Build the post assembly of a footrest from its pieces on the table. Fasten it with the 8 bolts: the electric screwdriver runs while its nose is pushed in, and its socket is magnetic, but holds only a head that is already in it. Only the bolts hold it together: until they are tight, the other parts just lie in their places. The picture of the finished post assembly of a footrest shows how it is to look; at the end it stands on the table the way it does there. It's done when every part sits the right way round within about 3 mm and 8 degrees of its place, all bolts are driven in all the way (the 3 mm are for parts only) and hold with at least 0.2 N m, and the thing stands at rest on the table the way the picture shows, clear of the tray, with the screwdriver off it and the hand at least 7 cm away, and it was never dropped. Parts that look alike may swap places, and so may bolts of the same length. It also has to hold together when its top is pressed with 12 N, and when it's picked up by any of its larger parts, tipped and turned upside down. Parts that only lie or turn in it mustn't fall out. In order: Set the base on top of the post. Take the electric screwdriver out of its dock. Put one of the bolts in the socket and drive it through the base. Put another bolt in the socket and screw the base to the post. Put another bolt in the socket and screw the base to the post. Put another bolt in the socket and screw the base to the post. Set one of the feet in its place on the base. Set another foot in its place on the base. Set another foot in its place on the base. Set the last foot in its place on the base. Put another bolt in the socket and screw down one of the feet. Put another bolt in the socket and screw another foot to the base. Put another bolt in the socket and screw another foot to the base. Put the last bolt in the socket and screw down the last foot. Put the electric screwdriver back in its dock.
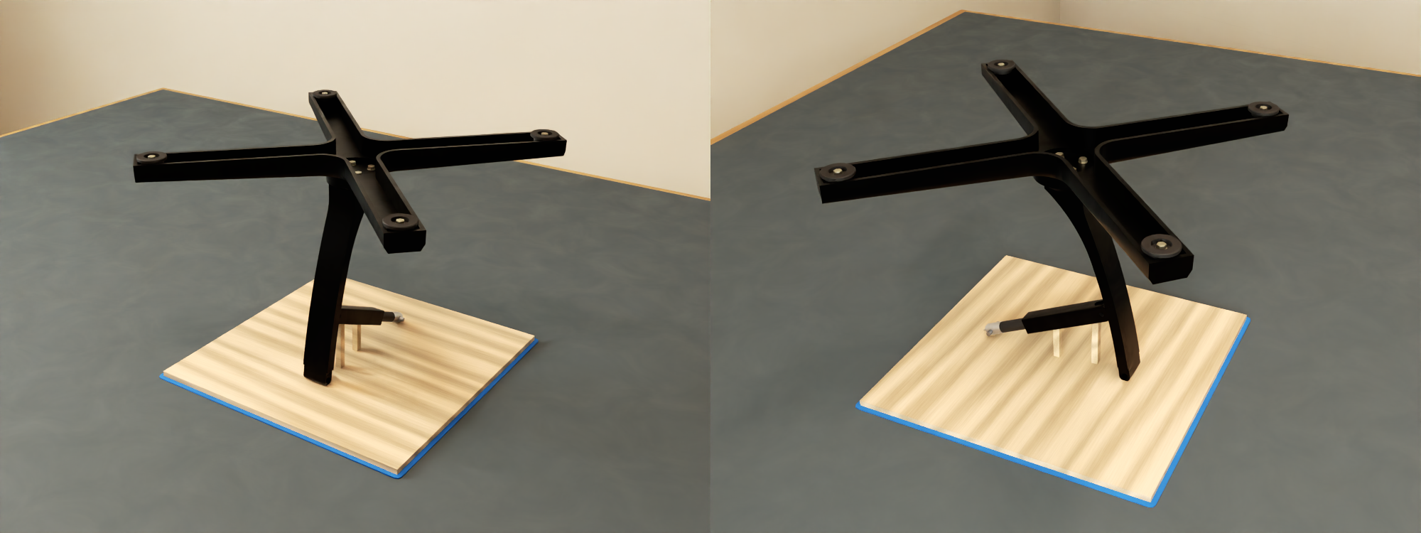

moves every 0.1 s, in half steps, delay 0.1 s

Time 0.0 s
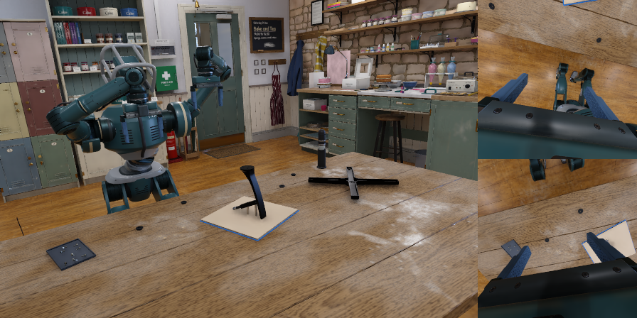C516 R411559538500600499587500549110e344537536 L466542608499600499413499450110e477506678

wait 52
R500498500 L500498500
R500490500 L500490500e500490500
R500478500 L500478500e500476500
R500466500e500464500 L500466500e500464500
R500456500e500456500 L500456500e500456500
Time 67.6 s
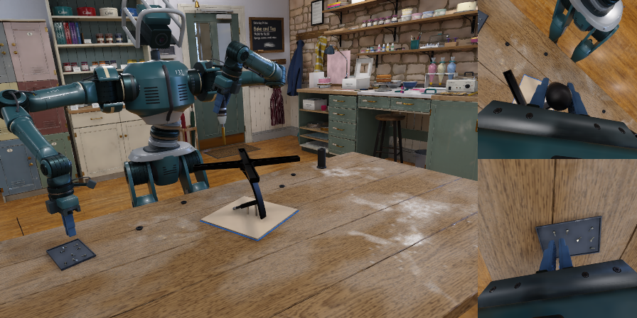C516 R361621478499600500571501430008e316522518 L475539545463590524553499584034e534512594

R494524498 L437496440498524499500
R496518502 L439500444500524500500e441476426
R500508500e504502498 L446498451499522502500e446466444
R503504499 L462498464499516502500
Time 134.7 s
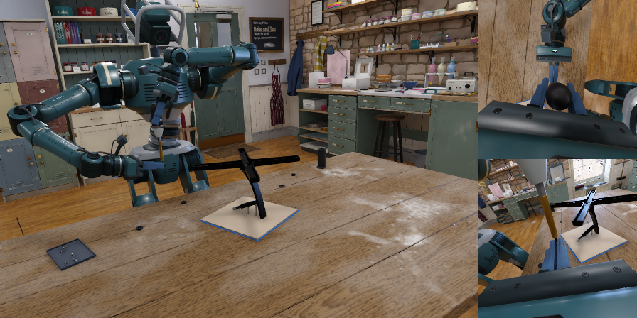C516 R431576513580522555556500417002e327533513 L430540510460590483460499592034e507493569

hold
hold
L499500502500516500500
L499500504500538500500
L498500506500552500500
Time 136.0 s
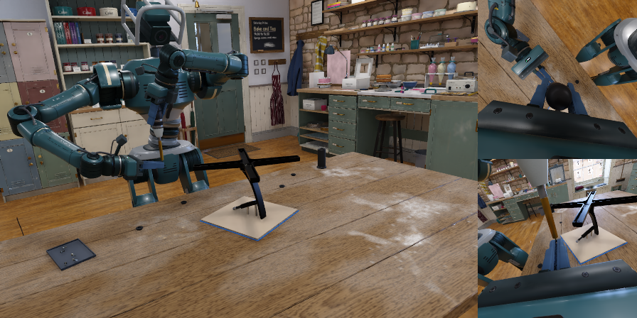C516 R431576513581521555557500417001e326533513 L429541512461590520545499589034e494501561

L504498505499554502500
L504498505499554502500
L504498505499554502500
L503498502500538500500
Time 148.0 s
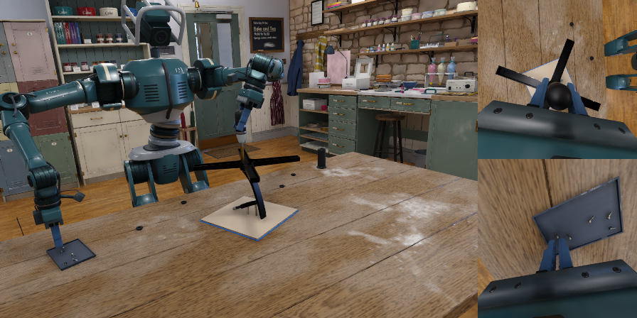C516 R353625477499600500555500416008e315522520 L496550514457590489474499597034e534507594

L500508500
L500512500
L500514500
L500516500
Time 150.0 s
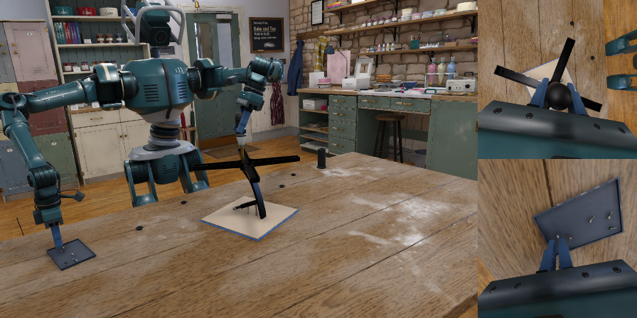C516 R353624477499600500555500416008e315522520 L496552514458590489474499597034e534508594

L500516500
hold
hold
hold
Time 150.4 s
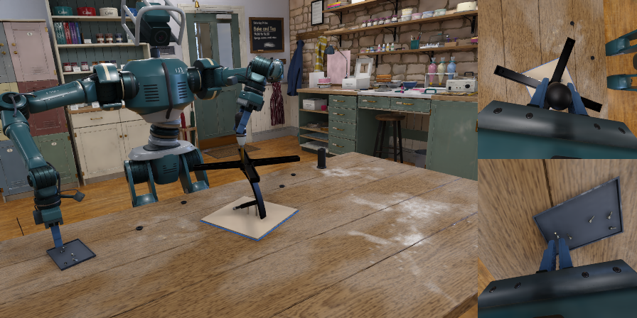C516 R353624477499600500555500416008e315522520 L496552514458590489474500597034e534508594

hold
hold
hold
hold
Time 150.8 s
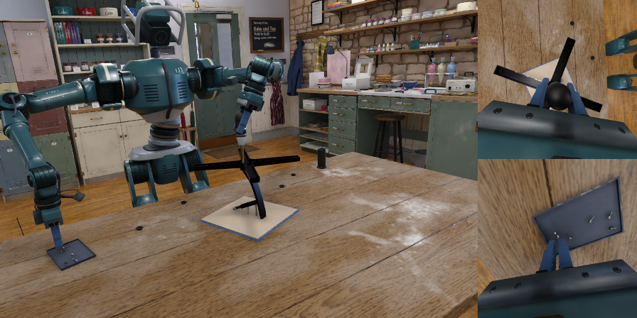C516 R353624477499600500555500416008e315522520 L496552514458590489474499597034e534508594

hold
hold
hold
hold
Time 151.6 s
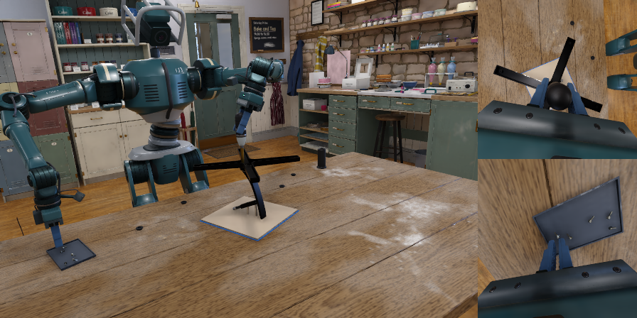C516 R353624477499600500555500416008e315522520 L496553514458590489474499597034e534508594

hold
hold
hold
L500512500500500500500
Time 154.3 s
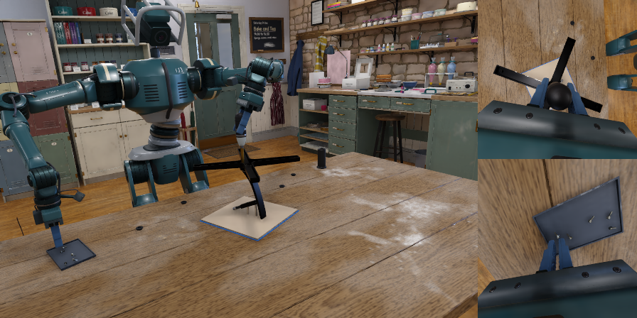C516 R353624477499600500555500416008e315522520 L496553514458590489474500597034e534508594

R501498498500508500500
R502496501500520500500
R503490502499538502500
R505484503500554500500
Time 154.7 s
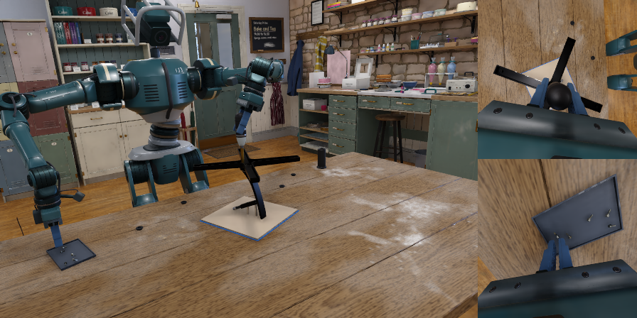C516 R353624477499600500546500411008e314522520 L496553514458590489474500597034e534508594

R508480503500564500500
R507480505500566500500
R505480506500566500500
R507478507500568500500
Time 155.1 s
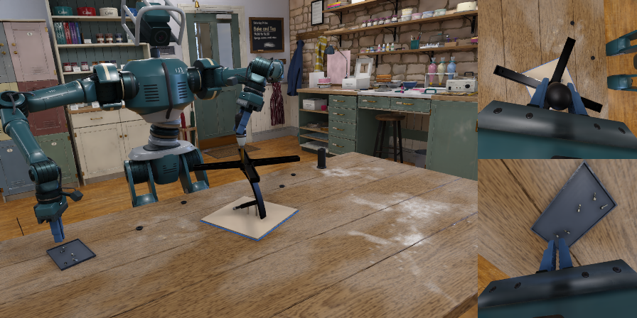C516 R355620478499600500503500400008e312521522 L496553514458590489474500597034e534508594

R508478506500568500500
R507478505500568500500
R508480503500566500500
R507480505502566501500
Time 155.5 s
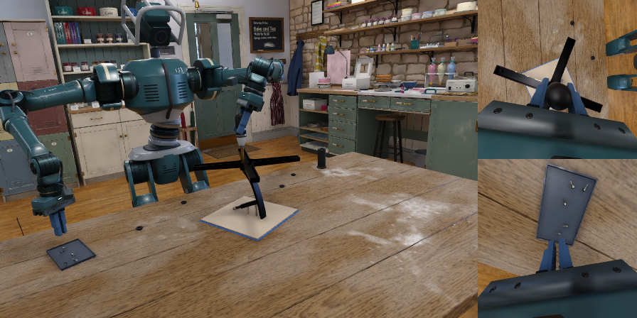C516 R356615479500600500455500411008e311520523 L496553514458590489474500597034e534508594

R507482505500568500500
R507484505500568500500
R505494503500568500500
R505504503501568498500
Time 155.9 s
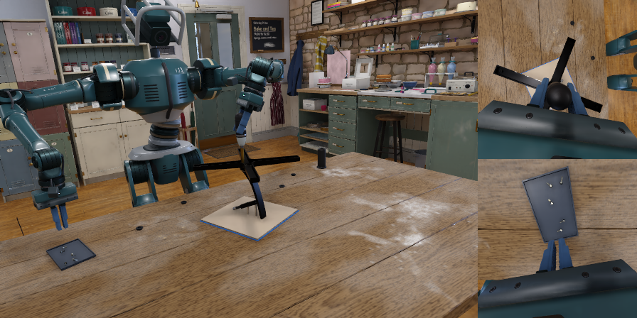C516 R358611480500600500419500442008e310519524 L496553514458590489474500597034e534508594

R503516502501568498500
R502522501500568500500
R502522501500566500500
R502522501500566500500
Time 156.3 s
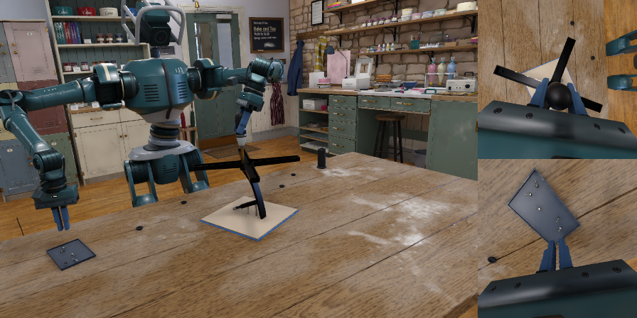C516 R359614480501600500401501487008e311521523 L496553514458590489474500597034e534508594

R500524500502568501500e510502490
R501524498500566500500
R501522498500560500500
R502524501500554500500
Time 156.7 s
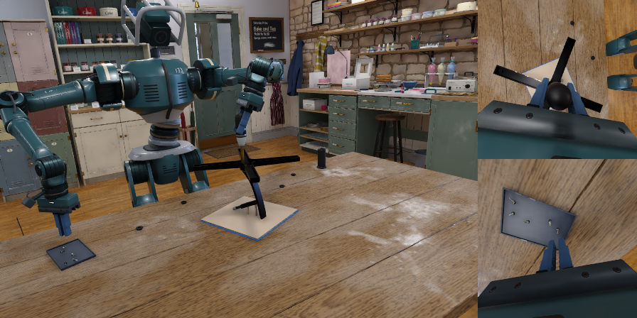C516 R359619480501600500406501534008e312522521 L496553514458590489474500597034e534509594

R503522499500538500500
R500520500500520500500
R500514500
R500510500
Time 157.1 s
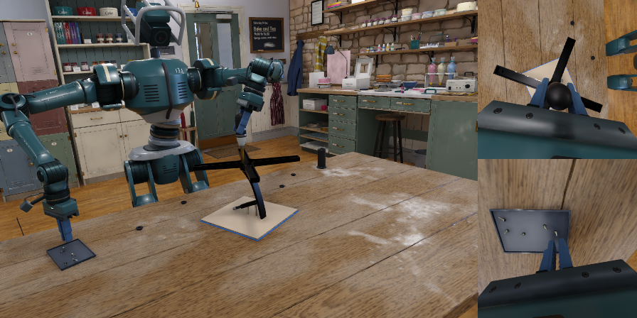C516 R359623480501600500417501555008e314523520 L496553514458590489474500597034e534509594

R501506498
R501506498
hold
hold
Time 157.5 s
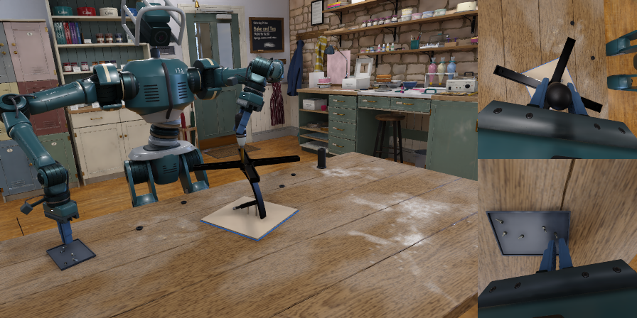C516 R359625479501600500417501555008e314524520 L496553514458590489474500597034e534509594

R500500500
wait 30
R499502497
R498504496
R498508496
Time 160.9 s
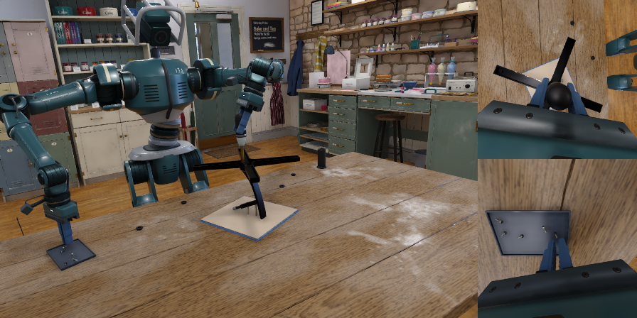C516 R359625479501600500417501555008e314524520 L496553514458590489474500597034e534509594

R497510498
R498510499
R498508499
R500506500
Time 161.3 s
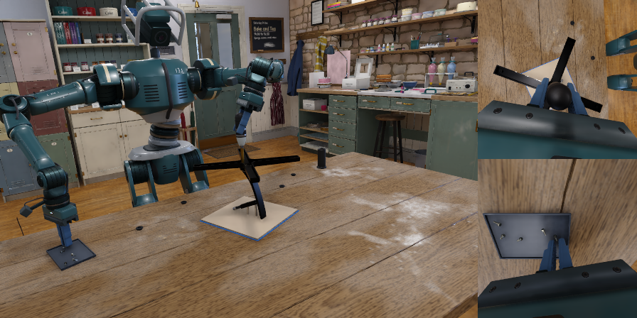C516 R358627479501600500417501555008e315525520 L496553514458590489474500597034e534509594

R500506500
R501506498
R501506498
hold
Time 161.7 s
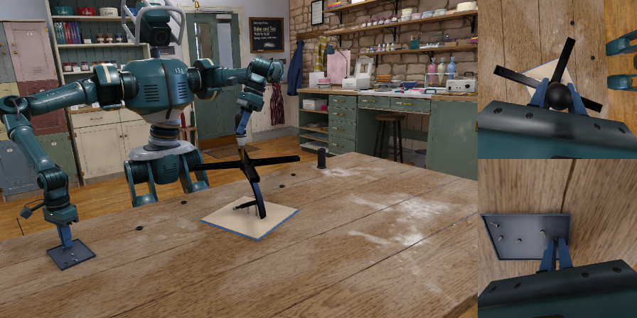C516 R358628479501600500417501555008e316525519 L496553514458590489474500597034e534509594

R500504500
R500504500500500500493
hold
hold
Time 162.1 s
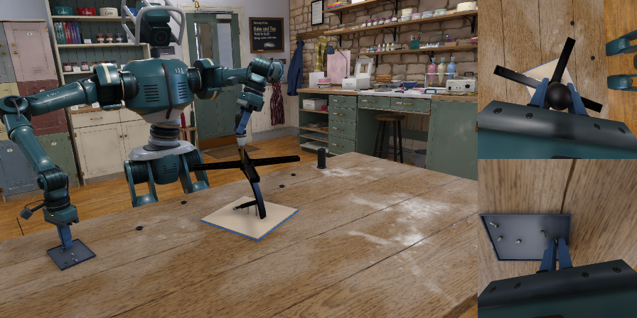C516 R358628479501600500417501555002e315525519 L496553514458590489474500597034e534509594

L499512497
hold
hold
hold
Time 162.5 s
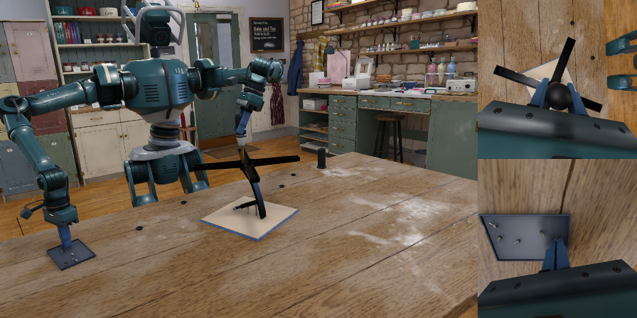C516 R358628479501600500417501555002e315525519 L496553514458590489474499597034e534509594

hold
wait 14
R502502497
R504496498500498500500 L501510498
R506484499498494496500 L501506498
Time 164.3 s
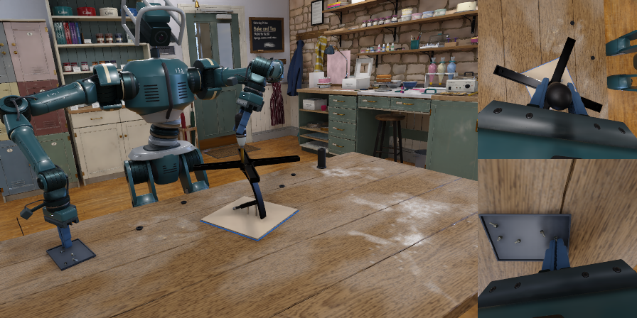C516 R358628479501600500417501555002e316525519 L496553514458590489474499597034e534509594

R512466501492482487500 L501500498
R522452503486470478500 L500492500
R534444506480456472500 L500484500
R543440508476448467500 L500470500
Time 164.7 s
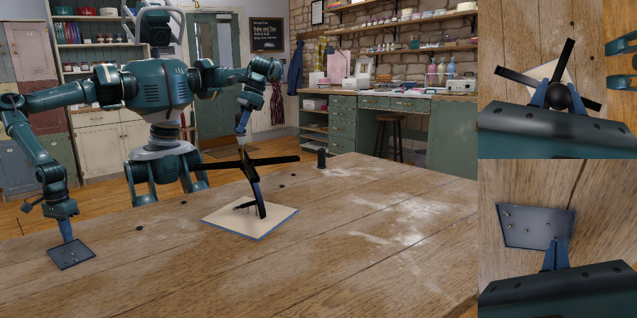C516 R362620479512599494410513541002e309521525 L496552514458590489474499597034e534508594

R551442513474446463500 L496454499
R556450517475446461500 L488454499
R564458520475444461500 L474460499500498500500
R567464522474444463500 L461468497500496500500
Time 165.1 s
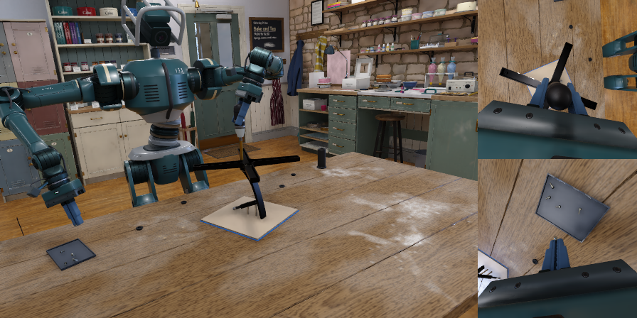C516 R373608483541590487409541499002e303517532 L494543514458590489474499597034e533504593

R568468525474444463500 L441480498500496500500
R567468526476446464500 L429488498500496500500
R567466526476446464500 L425492497500494500500
R566464528476446464500 L426492495500494500500
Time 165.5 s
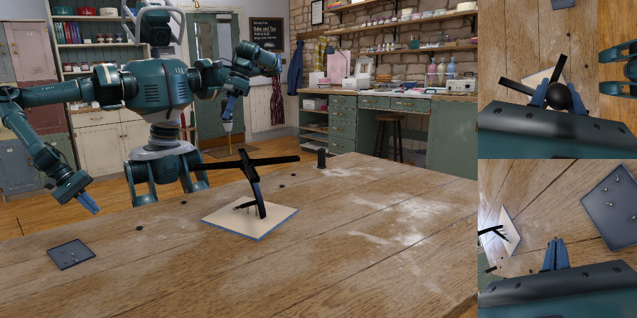C516 R387601488566574494431558458002e304518532 L482540513458590488471499596034e530501590

R566464531474444463500 L423492496500494500500
R566464531475444461500 L421490495500494500500
R565464532475444461500 L421490495
R564462534474444463500e534522465 L421490495499496502500
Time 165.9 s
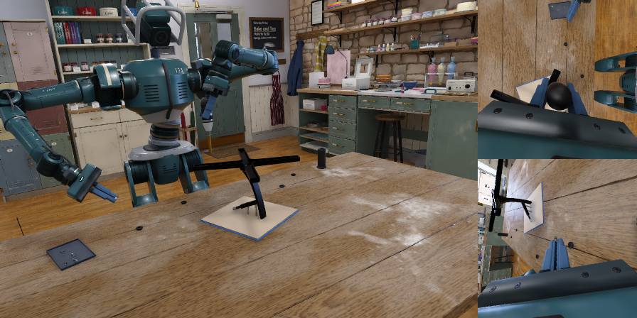C516 R400594495583555513470562427002e308522526 L466538512459590486467499594034e525498583

R563464536473444462500 L421490495499494502500
R560464533473444462500 L423490496500494500500
R557468534475446461500 L423492496500494500500
R557466534476446464500 L423494496500494500500
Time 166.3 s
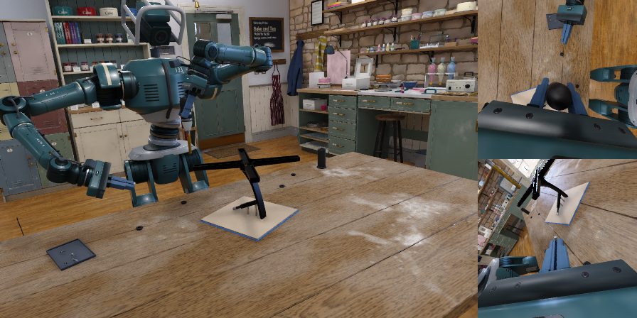C516 R413586502585537538518547414002e317528519 L449537511460590485463499593034e518495577

R557466534474444463500 L429498498
R556466531474444463500 L437500496500496500500
R552470530476446464500e576522460 L452504496
R549472528478448465500 L462506499
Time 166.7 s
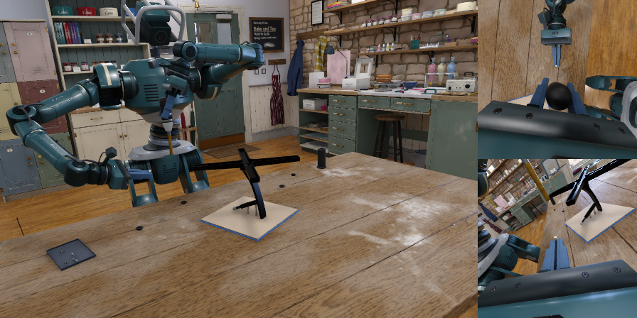C516 R424580508572525565561522424002e332534510 L435537510460590484460499592034e510493571

R539478521482460473500 L474506499
R526484515488474482500 L484504499
R510492510494488491500 L492502502
R503498502497496498500
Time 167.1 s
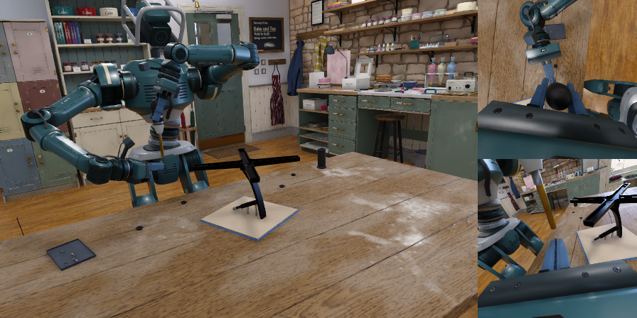C516 R431576513557522579581501441002e341536506 L430538510460590483460499592034e507493569

R500500500 L500498500
hold
hold
R500500500
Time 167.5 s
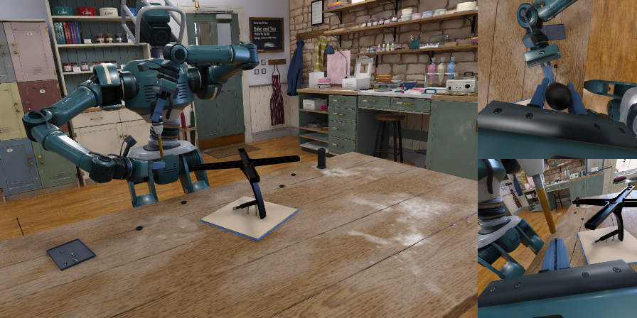C516 R431576513557522579581501442002e341536506 L430538510460590483460499592034e507493569

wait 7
L501504498
L501508496
L499510497
L499508497
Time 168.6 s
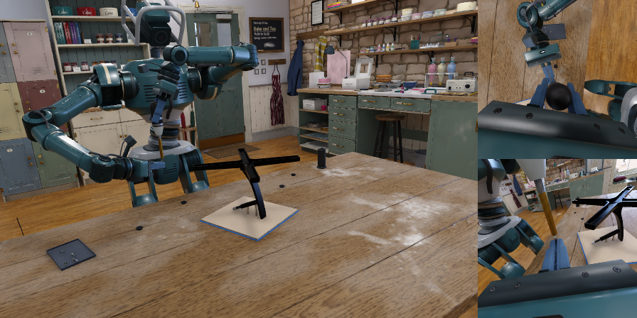C516 R431576513557522579581501442002e341536506 L430540509460590483460499592034e507494569

hold
L500502500
hold
hold
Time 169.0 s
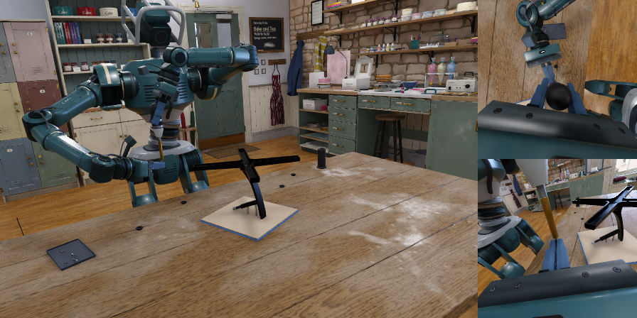C516 R431576513557522579581501442002e341536506 L430541509460590483460499592034e507495569

L500500500
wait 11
L500498500500504500500
L501500503500522500500
L499500504500542500500
L498500506498552499500
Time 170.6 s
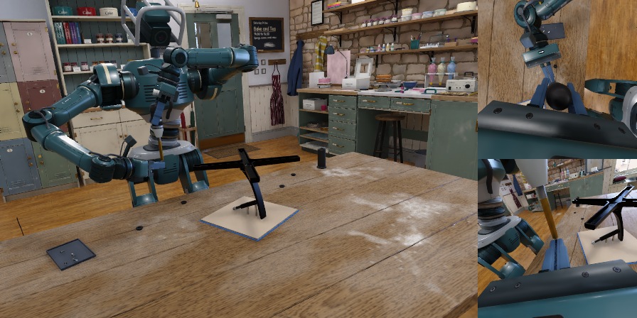C516 R431576513557522579581501442002e341536506 L430541510458590488469499595034e506497568

L498500506498556499500
L498500506500554500500
L501500506500554500500
L501500506499556502500
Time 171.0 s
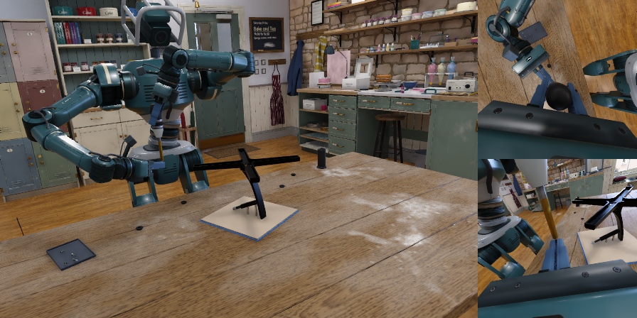C516 R431576513557522579581501442002e341536506 L429541511457590505509499600034e501501564

L501498506499556502500
L501498506497554501500
L501498506497554501500
L503498507500556500500
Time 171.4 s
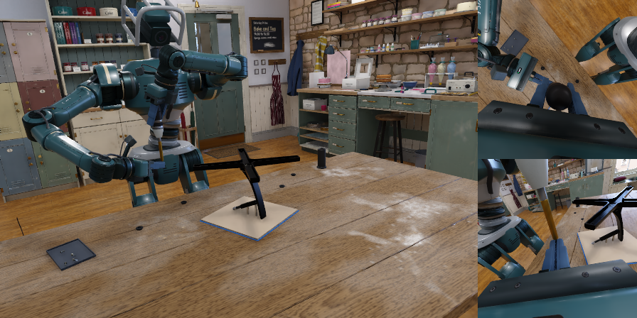C516 R431576512557522579581501442002e341536506 L429541512461590521547500589034e494503561

L504498505500556500500
L504498505499554502500
L505496503499550502500
L503498502500534500500
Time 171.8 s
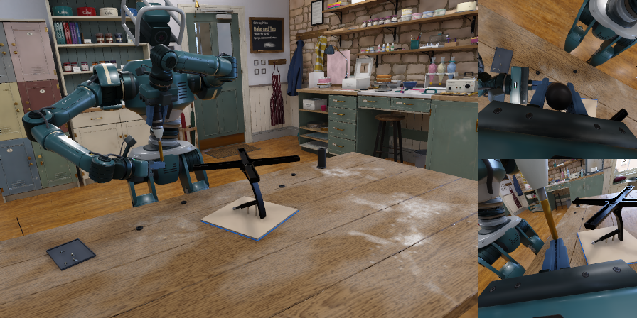C516 R431576513557522579581501442002e341536506 L429541513472590534577500564034e484503558

hold
hold
hold
hold
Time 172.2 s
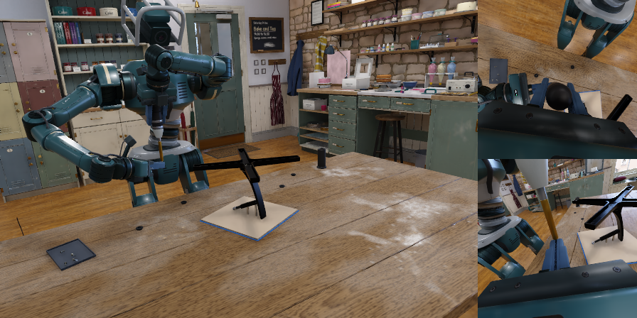C516 R431576513557522579581501442001e341536506 L429541513476590537583500555034e483503557

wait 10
L500498500499500502500
hold
hold
hold
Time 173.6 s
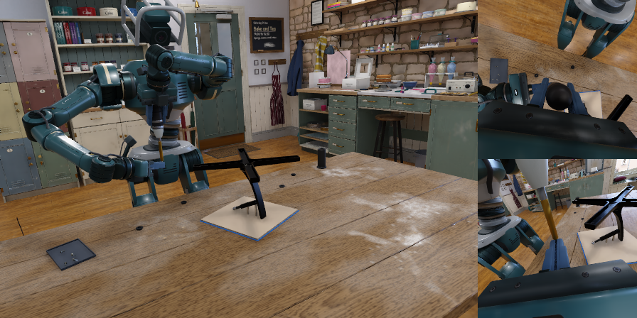C516 R431576513557522579581501442001e341536506 L429541513475590536583500556034e483503557

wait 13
R500500500500500500515
R500500500500500500508
hold
hold
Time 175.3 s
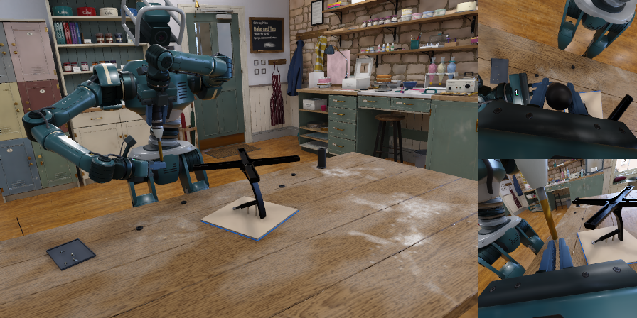C516 R431576512557522579581501442009e341536506 L429541513475590536583501555034e483503558

R498500499500500500528 L503498499
R493502493 L510494500500498500500
R487502484497500501500 L522490500500492500500
R478502473491500506500 L544488499500480500500
R471500468482498512500 L566488499500468500500
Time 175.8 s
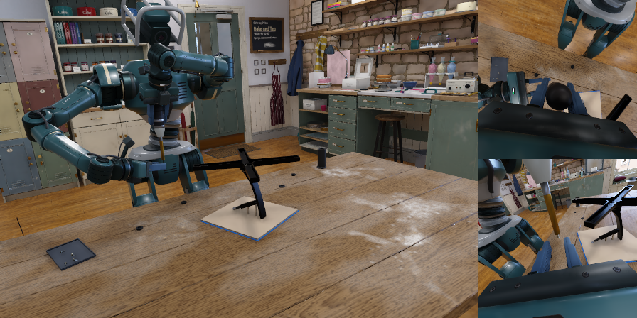C516 R429576510556524579581500442035e341535506 L432540513474590535581501559034e488502559

R470500470469498520500 L586492498500458500500
R470500477458496527500 L593496498500450500500
R470498480454496529500 L596498498501448498500
R470496480453498531500e476444500 L597498496501448498500
